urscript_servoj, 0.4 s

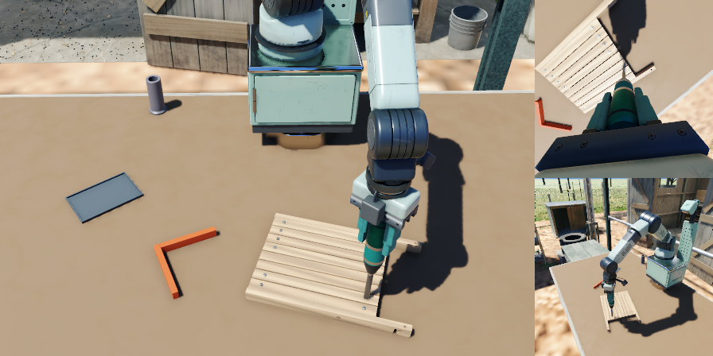R joints -22 50 -15 81 15 51 43, 559 95 187, 0 0 -100, 65 76 0, 37. Camera 1209 -91 915, -74 0 -67, 1 100 0
servoj([-0.3838, 0.8764, -0.2663, 1.4125, 0.2599, 0.8893, 0.7541])
rq_move(155)

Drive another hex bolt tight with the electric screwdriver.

servoj([-0.3835, 0.8827, -0.2648, 1.4191, 0.2616, 0.8757, 0.7530])
rq_move(255)
